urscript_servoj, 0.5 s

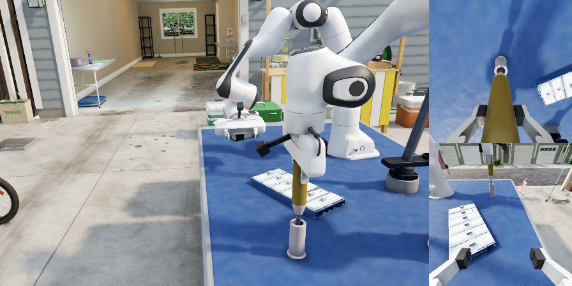R joints -9 23 6 131 80 76 -153, 540 -201 917, 0 97 -25, 100 0 -1, 80. L joints 8 -14 -4 151 -1 43 5, 474 330 989, 0 0 -100, 0 -100 0, 35. Camera 710 1047 1322, -5 -94 -33, -100 6 -3
servoj([-0.1576, 0.3988, 0.1093, 2.2916, 1.3914, 1.3323, -2.6690]) # right
rq_move(1) # right
servoj([0.1392, -0.2432, -0.0677, 2.6350, -0.0197, 0.7486, 0.0896]) # left
rq_move(145) # left

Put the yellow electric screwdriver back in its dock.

servoj([0.1411, -0.1752, -0.0672, 2.6647, -0.0144, 0.6484, 0.0877]) # left
rq_move(176) # left
